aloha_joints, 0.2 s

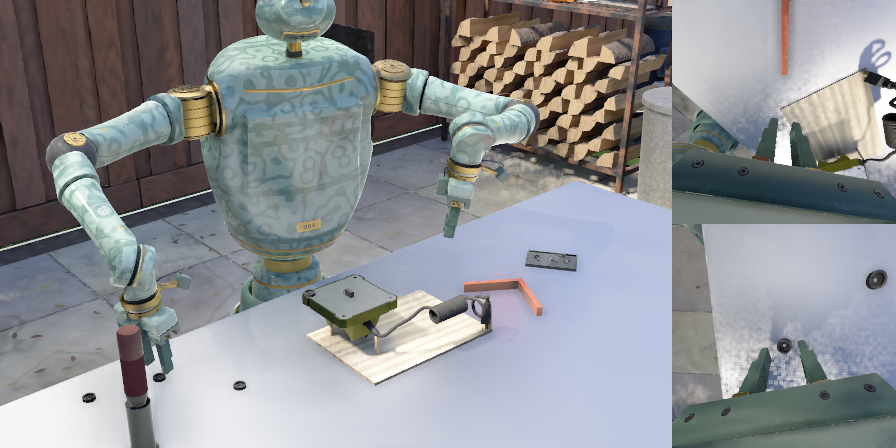R joints 102 64 -116 81 -100 80 -130, 496 -442 797, -7 12 -99, 87 50 0, 38. L joints 84 50 -72 114 129 -115 -20, 448 197 912, -8 -14 -99, 86 -50 0, 18. Torso joints 254. Base. Camera 1804 -674 1623, -84 38 -40, 42 91 -2
[1.475, 0.880, -1.253, 1.994, 2.247, -2.007, -0.341, 0.16, 1.781, 1.120, -2.019, 1.415, -1.742, 1.394, -2.271, 0.35, 0.254, 0.000, 0.000, 0.000]

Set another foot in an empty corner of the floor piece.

[1.476, 0.881, -1.253, 1.996, 2.249, -2.008, -0.340, 0.16, 1.746, 1.115, -2.016, 1.401, -1.730, 1.350, -2.268, 0.32, 0.254, 0.000, 0.000, 0.000]
